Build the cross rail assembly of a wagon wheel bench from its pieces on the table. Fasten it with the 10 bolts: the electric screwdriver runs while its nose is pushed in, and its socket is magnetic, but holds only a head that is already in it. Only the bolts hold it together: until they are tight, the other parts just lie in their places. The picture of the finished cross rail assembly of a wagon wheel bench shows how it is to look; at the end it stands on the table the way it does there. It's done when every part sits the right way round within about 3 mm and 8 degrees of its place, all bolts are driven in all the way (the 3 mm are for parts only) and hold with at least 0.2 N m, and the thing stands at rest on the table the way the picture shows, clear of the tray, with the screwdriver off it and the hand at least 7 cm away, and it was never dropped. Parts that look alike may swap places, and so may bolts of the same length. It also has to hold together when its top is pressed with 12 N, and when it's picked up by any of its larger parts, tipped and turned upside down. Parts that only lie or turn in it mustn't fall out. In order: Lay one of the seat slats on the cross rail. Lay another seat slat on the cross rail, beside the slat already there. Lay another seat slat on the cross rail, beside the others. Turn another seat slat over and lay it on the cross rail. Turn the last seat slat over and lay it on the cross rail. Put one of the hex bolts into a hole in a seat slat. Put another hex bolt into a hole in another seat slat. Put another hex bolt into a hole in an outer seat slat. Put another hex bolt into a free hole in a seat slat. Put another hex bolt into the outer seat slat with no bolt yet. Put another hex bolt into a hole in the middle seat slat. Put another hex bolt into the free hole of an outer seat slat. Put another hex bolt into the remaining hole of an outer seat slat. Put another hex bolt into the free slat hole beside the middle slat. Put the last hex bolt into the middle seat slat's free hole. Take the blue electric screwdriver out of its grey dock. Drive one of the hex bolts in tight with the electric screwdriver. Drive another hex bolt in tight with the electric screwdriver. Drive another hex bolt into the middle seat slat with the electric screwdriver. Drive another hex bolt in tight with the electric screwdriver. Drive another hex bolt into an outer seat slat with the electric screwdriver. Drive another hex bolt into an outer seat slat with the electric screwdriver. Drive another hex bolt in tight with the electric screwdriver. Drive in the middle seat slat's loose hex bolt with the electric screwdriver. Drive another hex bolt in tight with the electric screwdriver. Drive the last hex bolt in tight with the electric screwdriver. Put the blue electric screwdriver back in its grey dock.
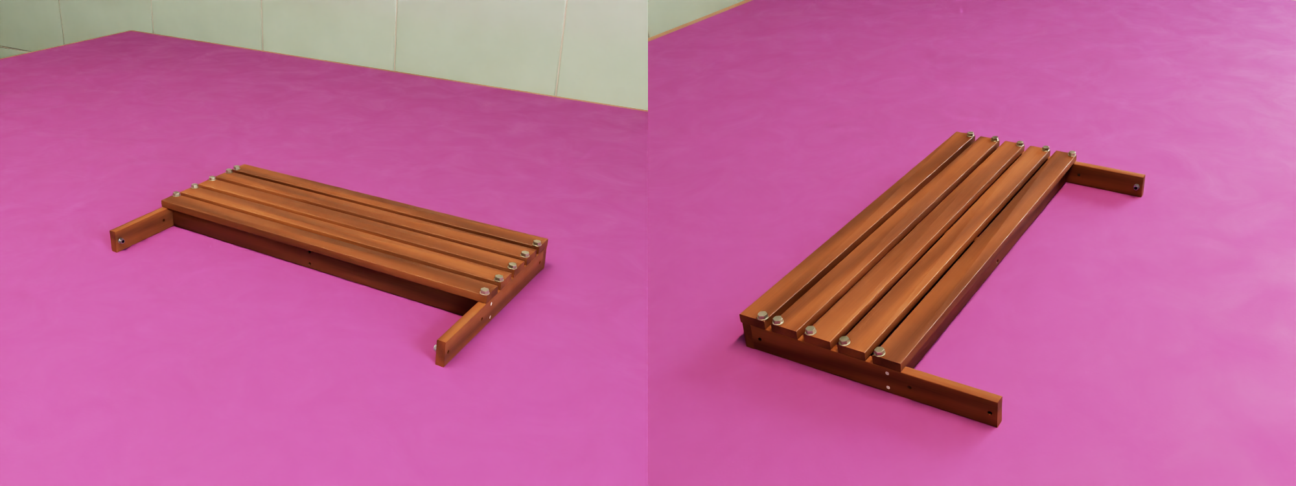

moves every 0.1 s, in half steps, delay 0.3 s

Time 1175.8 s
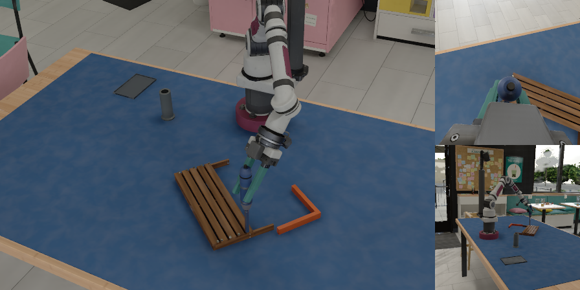C538 R500741508455581463436500577030

hold
hold
hold
hold
hold
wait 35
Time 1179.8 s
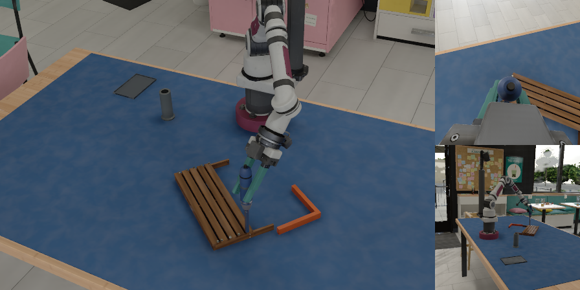C538 R500741508455581463436500577030

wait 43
R500502500
R502494500500500500500
R518496496502500514500
R538500492506500528500
R546504488508500534500
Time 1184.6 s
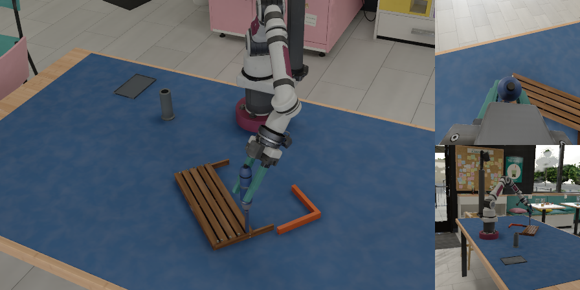C538 R500740508454581463436500577030

R548506486508498534500
R550508486508498534500
R548510488508500532500
R540510490504500526500
R528506492502498518500
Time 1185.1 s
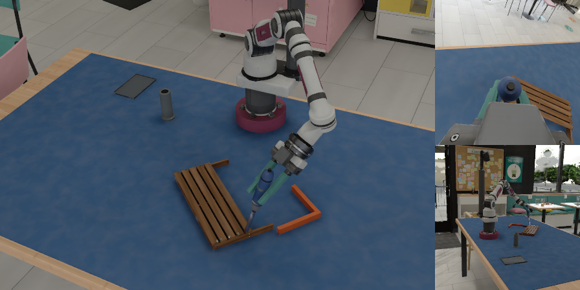C538 R513741505428562469442470576030

R514492494500498510500
R504478498
R494468506500498500500
R484462512500498496500
R466462524502496494500
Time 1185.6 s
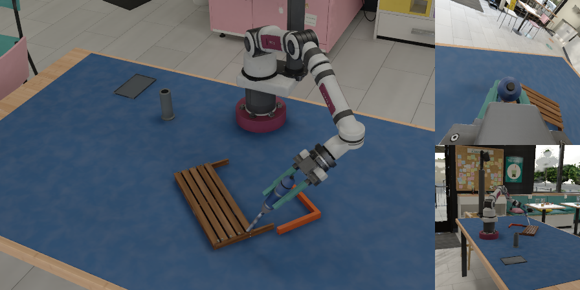C538 R517740504421553470446462575030

R450464536502492492500
R434466550502490490500
R426468560502488488500
R424470566502488486500
R424472570502488486500
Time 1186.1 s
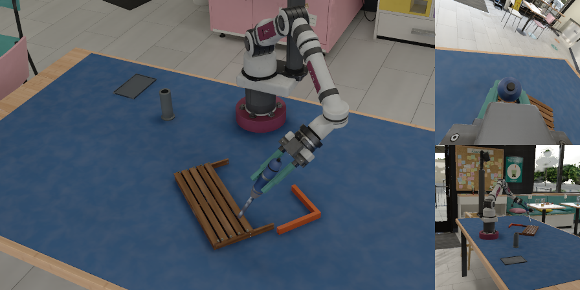C538 R507731511427558465438466571030

R426472572502488486500
R428476574502488486500
R430476576502488488500
R432476580502488488500
R434478582504488486500
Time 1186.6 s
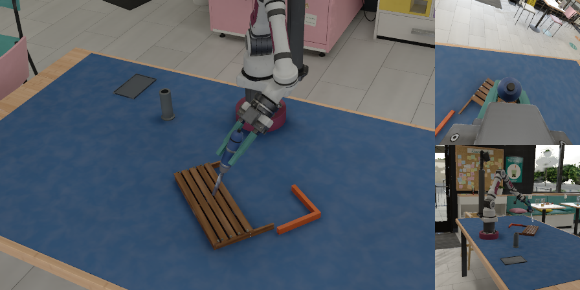C538 R487724529441567456425474561030

R436480582504488486500
R446482574502490488500
R456484564502490492500
R464486552502492494500
R470488542502494494500
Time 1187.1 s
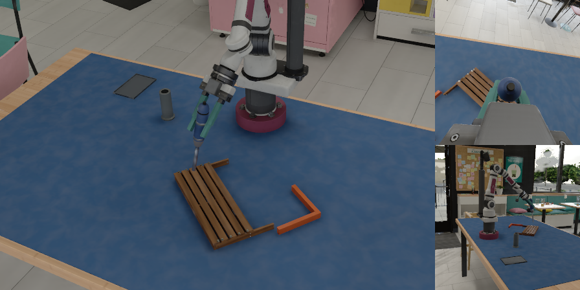C538 R471719550456575450416484551030

R476490538502496494500
R478492536500496496500
R478492536500494496500
R478492538502494494500
R478492544502494492500
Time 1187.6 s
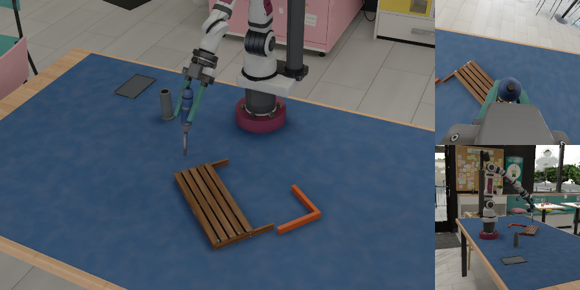C538 R463716562463577448412489546030

R476492552502492492500
R470492564502490492500
R468492574502490490500
R466490588502490490500
R464490596502492492500
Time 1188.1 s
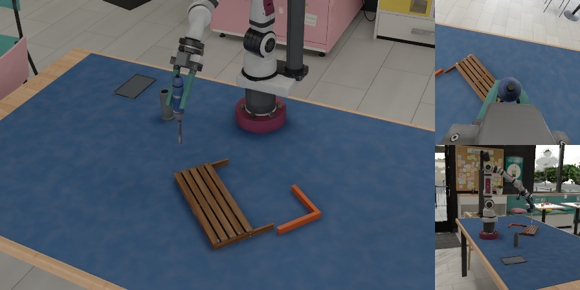C538 R457714575473580446408495539030

R464492602
R468494604
R472494606
R474496608
R476498608
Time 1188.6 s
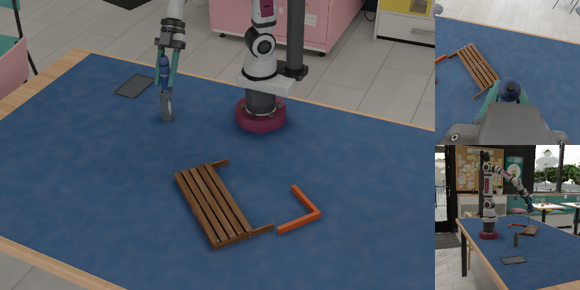C538 R448711600481580444406501533030

R481500610504500498500
R485502610
R488504608
R490508602
R492512594
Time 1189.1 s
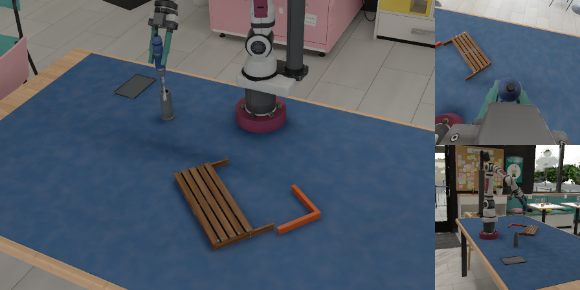C538 R441710631480581444406500533030

R496516572
R498518550
R500518528
R500514510
R500508502
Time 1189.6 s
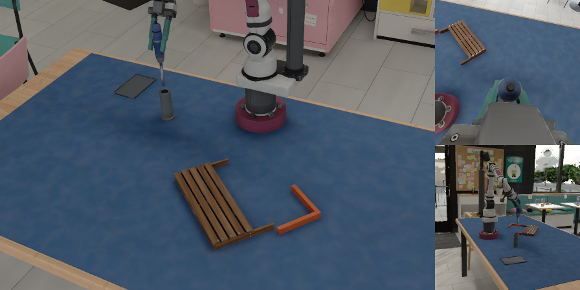C538 R439713649480581445406500533030

hold
hold
hold
hold
hold
hold
